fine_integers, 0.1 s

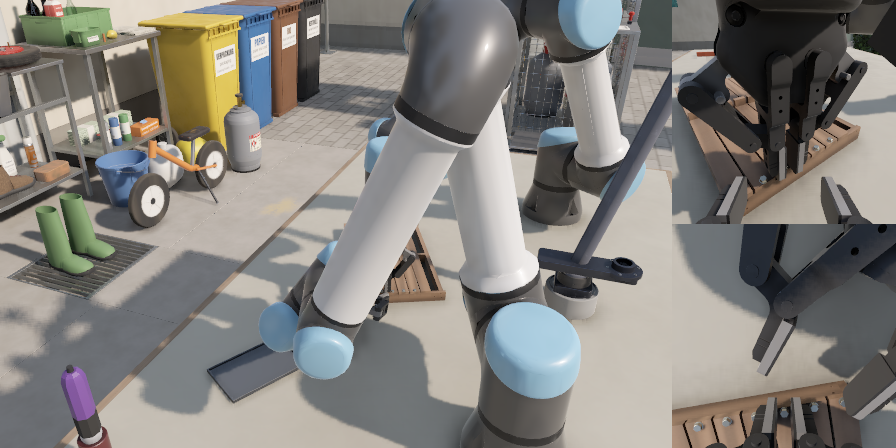R 356 130 813, 0 0 -100, 97 26 0, 10. L 368 179 810, -19 -92 -34, -98 20 0, 54. Camera 72 1046 1454, 34 -82 -47, -93 -38 -2
35606,12982,81266,19116,24915,49,1012,36809,17892,81021,12802,-15691,8969,5414

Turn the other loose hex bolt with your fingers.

35605,12985,81666,19098,24909,39,2016,36808,17900,81025,12802,-15691,8969,5414
